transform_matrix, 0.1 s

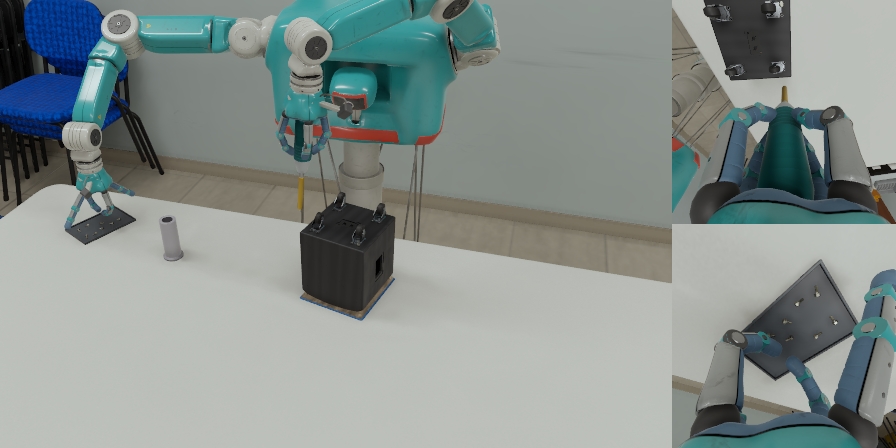R 311 -616 798, 1 2 -100, -44 -90 -2, 11, tips 0 -12 111, 96 0 109, 0 12 111, -96 0 109. L 475 -35 1113, -1 -8 -100, 91 40 -4, 26, tips 0 20 122, 20 0 122, 0 -20 122, -21 0 122. Base. Camera 1589 264 1693, -82 -17 -55, -20 98 -1
right matrix: 0.899 -0.437 0.008 0.311 -0.437 -0.899 0.022 -0.616 -0.002 -0.023 -1.000 0.798; gripper: 0.011; thumb: 0.000 -0.012 0.111; index: 0.096 0.000 0.109; middle: 0.000 0.012 0.111; ring: -0.096 0.000 0.109
left matrix: -0.406 0.914 -0.009 0.475 0.911 0.404 -0.082 -0.035 -0.071 -0.041 -0.997 1.113; gripper: 0.026; thumb: 0.000 0.020 0.122; index: 0.020 0.000 0.122; middle: 0.000 -0.020 0.122; ring: -0.021 0.000 0.122
base: 0.000 0.000 0.000

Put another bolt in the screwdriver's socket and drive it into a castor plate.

right matrix: 0.883 -0.470 -0.002 0.310 -0.470 -0.883 0.000 -0.623 -0.002 0.001 -1.000 0.788; thumb: 0.000 -0.013 0.111; index: 0.096 0.000 0.108; middle: 0.000 0.013 0.111
left matrix: -0.389 0.921 -0.003 0.483 0.921 0.389 -0.011 -0.024 -0.009 -0.007 -1.000 1.123; gripper: 0.011; thumb: 0.000 -0.010 0.101; index: -0.022 0.006 0.084; middle: 0.000 0.018 0.093; ring: 0.020 0.006 0.087
